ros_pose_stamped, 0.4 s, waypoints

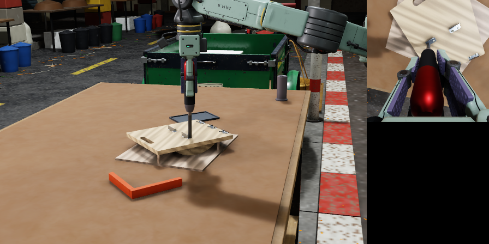R 745 207 185, 1 1 -100, 31 -95 -1, 29. Base. Camera 386 1511 483, 27 -92 -28, -96 -27 -2
pose: {position: {x: 0.7448, y: 0.2072, z: 0.1851}, orientation: {x: -0.988, y: -0.156, z: -0.003, w: 0.004}}
gripper: {position: 0.0292}
base: {forward: 0.0000, left: 0.0000, turn_left: 0.000}

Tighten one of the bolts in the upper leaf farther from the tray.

pose: {position: {x: 0.7447, y: 0.2069, z: 0.1789}, orientation: {x: -0.988, y: -0.156, z: -0.003, w: 0.005}}
gripper: {position: 0.0150}
